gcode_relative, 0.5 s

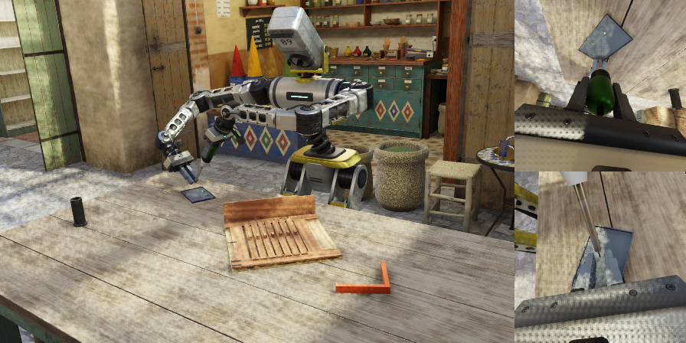R 391 -331 62, 0 71 -70, 100 0 0, 16. L 390 -230 185, 1 -59 -81, 100 0 1, 36. Base. Camera 1705 1019 677, -75 -59 -30, -60 80 -6

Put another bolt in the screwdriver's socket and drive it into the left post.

T2 G91 G1 X-0.9 Y21.7 Z55.5 A0.0 B0.0 C0.0 S25.7
